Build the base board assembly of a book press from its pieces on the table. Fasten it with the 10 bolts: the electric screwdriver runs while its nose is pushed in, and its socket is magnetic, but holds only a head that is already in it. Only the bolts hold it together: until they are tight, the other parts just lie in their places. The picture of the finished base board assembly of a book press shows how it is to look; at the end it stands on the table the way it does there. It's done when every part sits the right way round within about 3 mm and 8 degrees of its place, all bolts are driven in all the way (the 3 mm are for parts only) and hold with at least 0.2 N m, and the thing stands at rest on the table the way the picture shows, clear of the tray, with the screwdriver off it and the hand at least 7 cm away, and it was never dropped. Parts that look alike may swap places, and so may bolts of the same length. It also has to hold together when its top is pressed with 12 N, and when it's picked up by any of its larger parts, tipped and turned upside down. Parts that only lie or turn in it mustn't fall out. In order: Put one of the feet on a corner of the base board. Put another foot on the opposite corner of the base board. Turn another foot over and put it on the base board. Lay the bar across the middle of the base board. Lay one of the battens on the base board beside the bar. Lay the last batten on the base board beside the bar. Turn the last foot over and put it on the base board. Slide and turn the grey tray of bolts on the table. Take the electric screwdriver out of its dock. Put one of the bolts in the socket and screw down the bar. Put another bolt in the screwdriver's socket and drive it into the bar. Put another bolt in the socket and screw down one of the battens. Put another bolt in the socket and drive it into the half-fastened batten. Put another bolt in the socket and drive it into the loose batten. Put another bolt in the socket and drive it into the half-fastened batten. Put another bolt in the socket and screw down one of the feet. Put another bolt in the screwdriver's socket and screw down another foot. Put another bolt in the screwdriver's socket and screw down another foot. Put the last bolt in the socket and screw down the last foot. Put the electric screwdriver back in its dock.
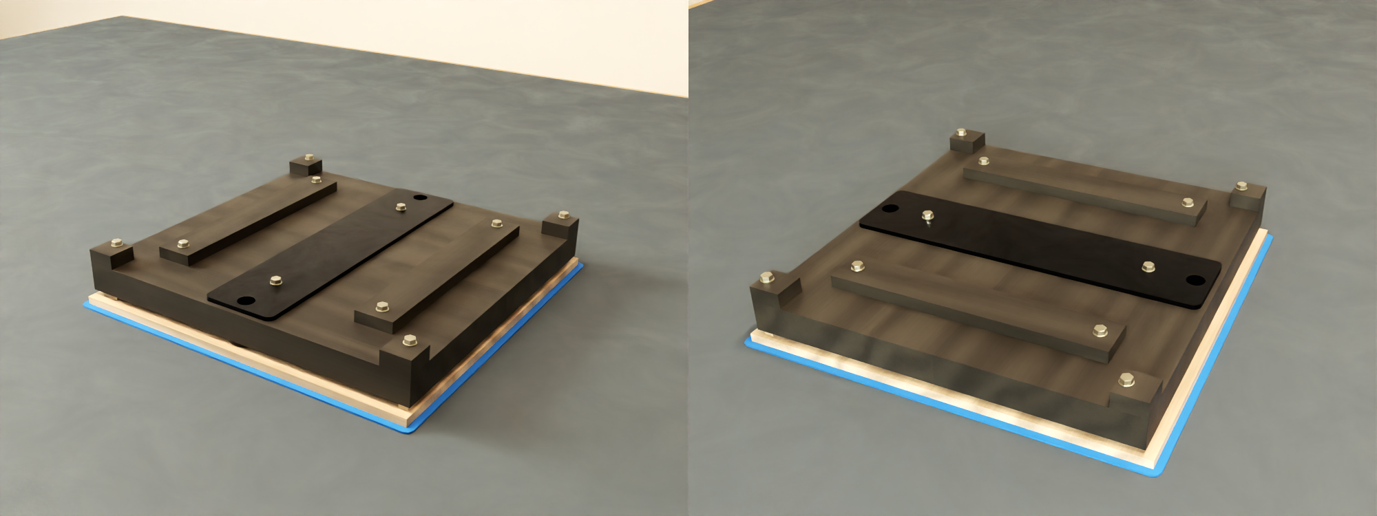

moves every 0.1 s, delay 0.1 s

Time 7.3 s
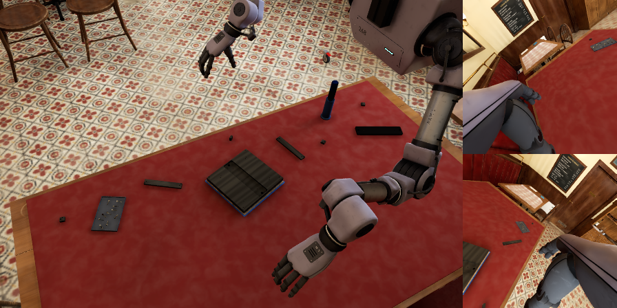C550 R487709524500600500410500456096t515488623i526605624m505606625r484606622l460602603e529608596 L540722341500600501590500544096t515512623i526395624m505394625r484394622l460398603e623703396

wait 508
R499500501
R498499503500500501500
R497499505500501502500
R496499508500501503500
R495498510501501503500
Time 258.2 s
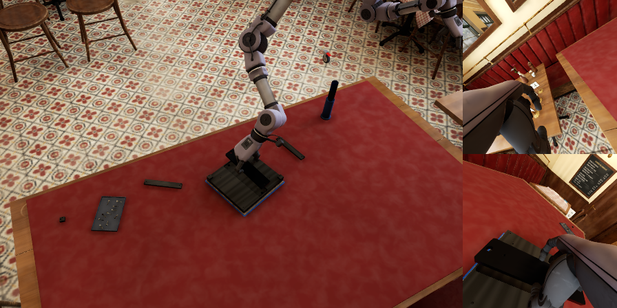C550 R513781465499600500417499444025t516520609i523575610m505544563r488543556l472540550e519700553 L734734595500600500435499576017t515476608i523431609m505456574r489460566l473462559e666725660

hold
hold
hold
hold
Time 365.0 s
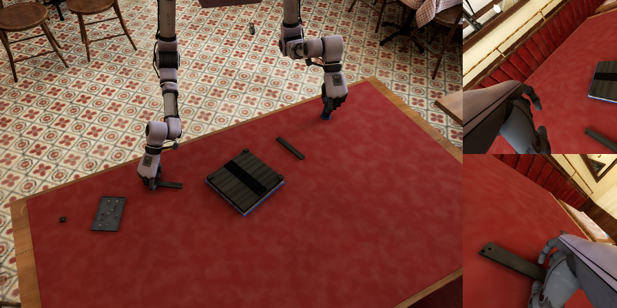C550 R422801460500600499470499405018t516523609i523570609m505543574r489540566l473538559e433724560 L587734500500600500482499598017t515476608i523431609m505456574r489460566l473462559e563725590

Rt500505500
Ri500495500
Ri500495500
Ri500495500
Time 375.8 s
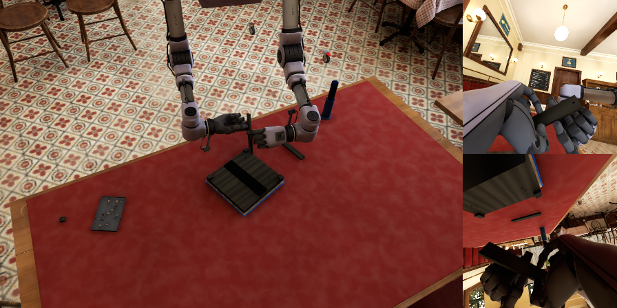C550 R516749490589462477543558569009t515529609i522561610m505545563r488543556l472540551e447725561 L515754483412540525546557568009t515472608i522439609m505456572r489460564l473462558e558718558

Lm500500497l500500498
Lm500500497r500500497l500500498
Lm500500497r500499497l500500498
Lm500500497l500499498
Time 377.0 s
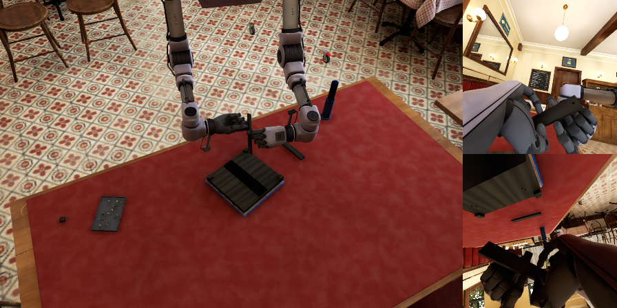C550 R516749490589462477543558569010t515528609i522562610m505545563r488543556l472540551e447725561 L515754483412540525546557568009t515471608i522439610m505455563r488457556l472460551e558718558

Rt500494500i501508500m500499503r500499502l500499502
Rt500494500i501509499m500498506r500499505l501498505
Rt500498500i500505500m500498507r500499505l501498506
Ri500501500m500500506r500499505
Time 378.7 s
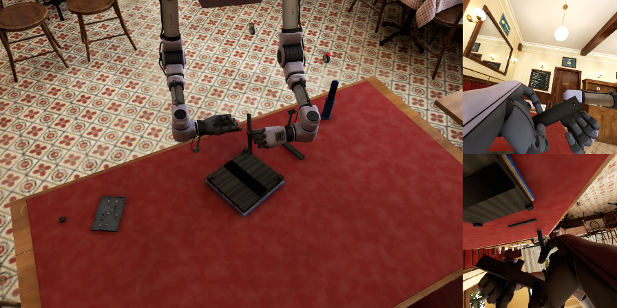C550 R506753492589462476543558569019t515522609i523570610m505543574r489540566l473537560e438725563 L515754483412540525546557568009t515471608i522439610m505455562r488457556l472460551e558718558

hold
hold
Lt504483492
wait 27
R499500499497500501500 L502499500
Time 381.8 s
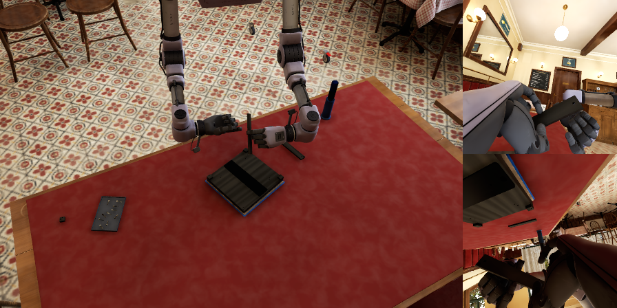C550 R506753492589462476543558569019t515522609i523570610m505543574r489540566l473537560e438725563 L515754483412540525546557568009t515472608i522439610m505455562r488457556l472460551e558718558

R498499499493499502500 L504498499
R497497498488498503500 L507497498
R495496497482498505500 L510496497
R494495496478498506500 L513495496
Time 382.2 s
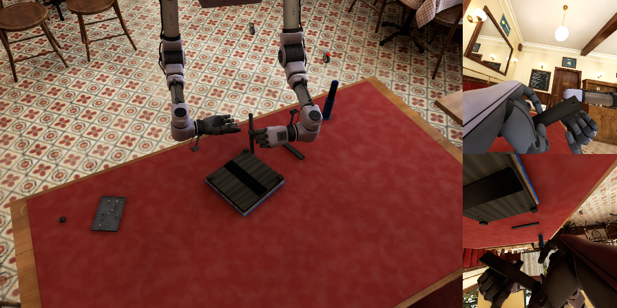C550 R505752492591462483539568561019t515522609i523570610m505543574r489540566l473537560e438725563 L517753483412540525545557568009t515472608i522439610m505455562r488457556l472460551e559718558

R493494496476497507500 L515495496500499499500
R492494495475496507500 L518498497500498495500
R491494495474495507500 L521503499500497491500
R491494495474495507500 L521508500500496489500
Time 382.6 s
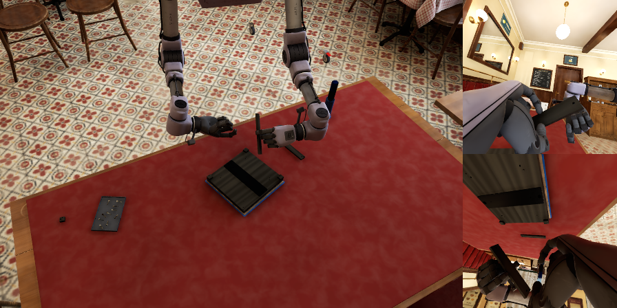C550 R502750491595469501528590533019t515522609i523570610m505543574r489540566l473537560e437725563 L524752481414545523547555569009t515472608i522439610m505455562r488457556l472460551e563717558

R490493495475495508500 L520510501501495488500
R489493495476494508500 L519510501501494488500
R488492495475493508500 L519509501500494487500
R488492494476493508500 L518509501500495487500
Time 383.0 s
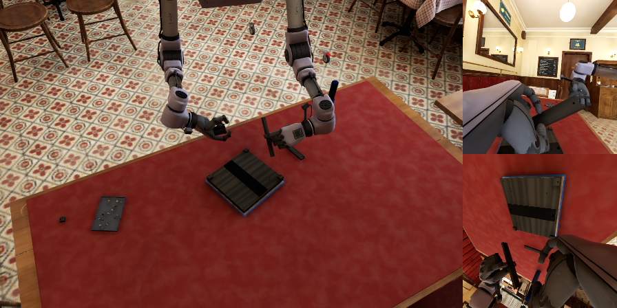C550 R497748489597485519515599499019t515522609i523570610m505543574r489540566l473537560e436725564 L533756481421559517551545573009t515472608i522439610m505455562r488457556l472460551e566719564

R488492493476492509500 L518510501500495487500
R487492493477492510500 L518510501500495487500
R486492493477491510500 L519510501500495487500
R484492493477491510500 L519511501500495487500
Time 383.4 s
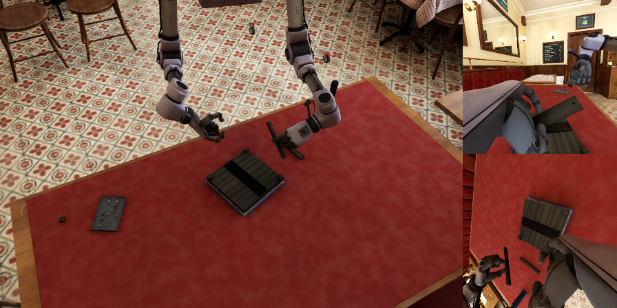C550 R491745487594509533504593464019t515522609i523570610m505543574r489540566l473537560e436725563 L542761482434574512553535577009t515472608i522439610m505455562r488457556l472460551e567721569

R484491492478490510500 L519511501501495488500
R483491492478490512500 L518511501501495487500
R483492492478490512500 L518510500500495487500
R482492492479489513500 L518510500500495487500
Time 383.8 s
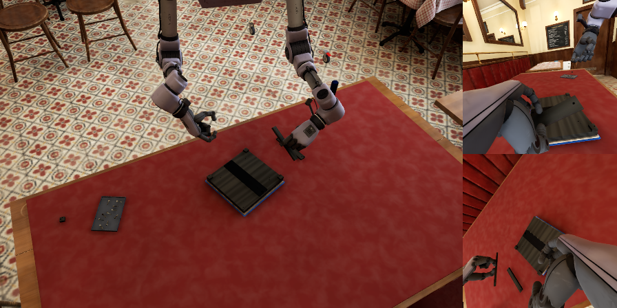C550 R483742484585537539497576435019t515522609i523570610m505543574r489540566l473537560e435725562 L551766482448585508552524582009t515472608i522439610m505455562r488457556l472460551e567722572

R481492492480489513500 L518511501500495487500
R481492492480489514500 L518511501500495487500
R479493492480489515500 L518510500500495487500
R478492492481489516500 L518511500501495487500
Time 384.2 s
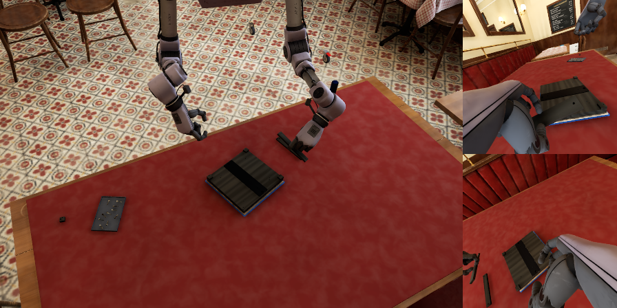C550 R475740480570561537496555416019t515522609i523570610m505543574r489540566l473537560e435725561 L558771482462592505550516585009t515472608i522439610m505455562r488457556l472460551e566723575

R477492492482489516500 L518512500501495487500
R477492493483489517500 L517511501500495487500
R475492493483488518500 L517511501500495487500
R475493494484489519500 L515510501500495488500
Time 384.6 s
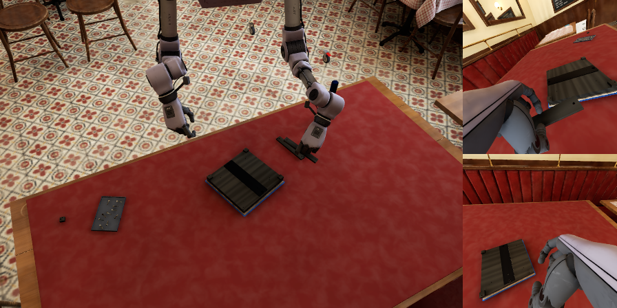C550 R464737477546585526501529404019t515522609i523570610m505543574r489540566l473537560e435725561 L567776482480598504545506589009t515472608i522439610m505455562r488457556l472460551e563723576

R474494494484489520500 L513509500500496490500
R476494496486490519500 L511507501500497492500
R477495496488491518500 L509506501501497493500
R481496497490493514500 L507504500500498494500
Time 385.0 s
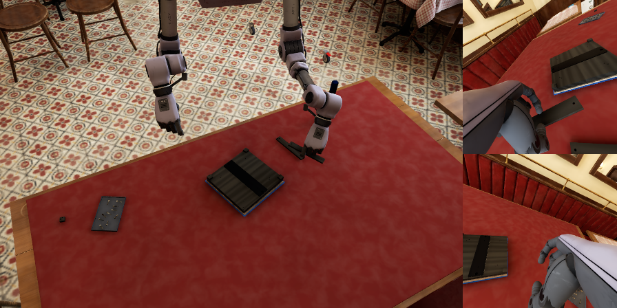C550 R451735473513599508514506401019t515522609i523570610m505543574r489540566l473537560e435725563 L574780482496600503539499592009t515472608i522439610m505455562r488457556l472460551e561724577

R487497498493496510500 L505503499500499496500
R493499499497498506500 L503502500500499497500
hold
R499500500 L500500500
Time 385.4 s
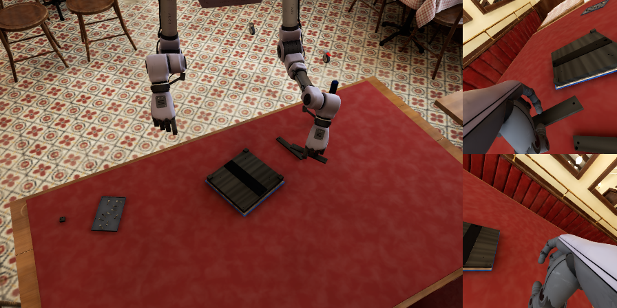C550 R445734472500600500519500402019t515522609i523570610m505543574r489540566l473537560e435725565 L576781482501600503537496593009t515472608i522439610m505455562r488457556l472460551e559724577

R500500501500500500500
hold
hold
B499497495
